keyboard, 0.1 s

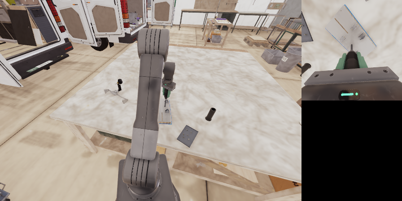R 120 574 682, 0 100 -1, -77 0 64, 32. Base. Camera 736, 0 68 73, 100 0 0

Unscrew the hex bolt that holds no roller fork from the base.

> x32
